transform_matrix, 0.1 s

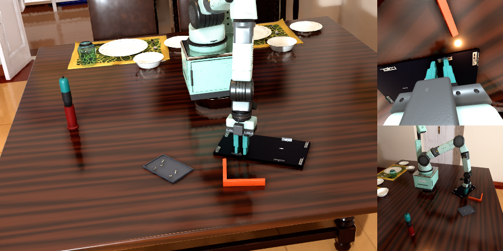R 458 -2 25, 4 -3 -100, -48 -87 0, 20. Camera 1885 -324 947, -87 9 -49, 14 99 -6
matrix: 0.874 -0.485 0.041 0.458 -0.484 -0.875 -0.028 -0.002 0.050 0.004 -0.999 0.025; gripper: 0.020

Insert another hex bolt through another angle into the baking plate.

matrix: 0.874 -0.485 0.041 0.458 -0.484 -0.875 -0.027 -0.002 0.049 0.004 -0.999 0.028
